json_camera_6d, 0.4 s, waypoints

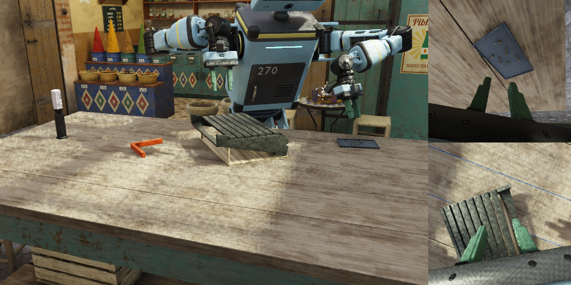R 28 -190 1338, 7 100 6, -97 9 -24, 44. L 553 -108 1519, 21 97 -11, 85 -12 51, 30. Base. Camera 498, -1 -95 -32
{"right": {"position": [0.028, -0.190, 1.338], "rotation": [0.240, 0.045, -0.970, -0.968, 0.086, -0.235], "gripper": 0.044}, "left": {"position": [0.553, -0.108, 1.519], "rotation": [-0.484, 0.198, 0.852, 0.851, -0.123, 0.511], "gripper": 0.030}, "base": [0.000, 0.000, 0.000]}

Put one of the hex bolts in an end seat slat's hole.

{"right": {"position": [0.028, -0.190, 1.338], "rotation": [0.240, 0.046, -0.970, -0.968, 0.086, -0.236], "gripper": 0.044}, "left": {"position": [0.542, -0.076, 1.536], "rotation": [-0.129, 0.324, 0.937, 0.992, 0.053, 0.119], "gripper": 0.030}, "base": [0.000, 0.000, 0.000]}
